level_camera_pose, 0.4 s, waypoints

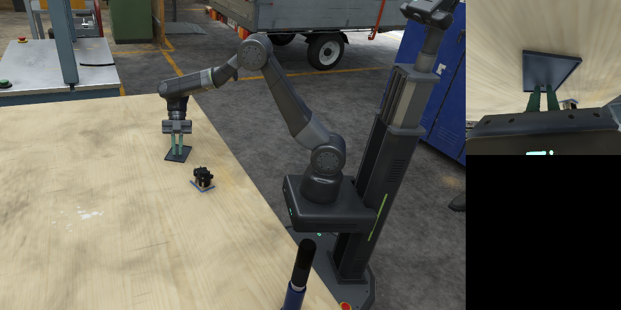R -167 707 1099, 7 79 -61, 99 0 11, 12. Base. Camera 1488, 3 54 84, 100 -6 0
R458677525507579439599500511012 B500500500

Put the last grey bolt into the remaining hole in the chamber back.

hold
